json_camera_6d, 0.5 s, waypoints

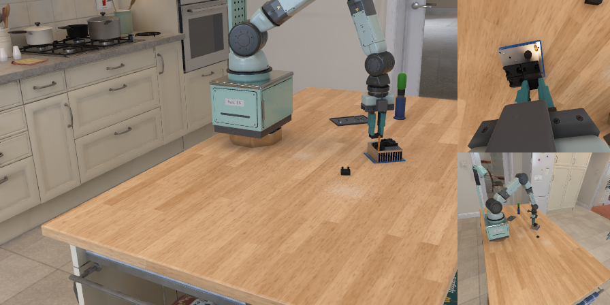R 487 -72 1781, 4 94 34, -99 8 -10, 20. Camera 642, -4 -94 -34
{"arm": {"position": [0.487, -0.072, 1.781], "rotation": [0.121, 0.333, -0.935, -0.992, 0.078, -0.100], "gripper": 0.020}}

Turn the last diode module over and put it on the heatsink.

{"arm": {"position": [0.488, -0.067, 1.784], "rotation": [0.107, 0.335, -0.936, -0.993, 0.082, -0.084], "gripper": 0.015}}
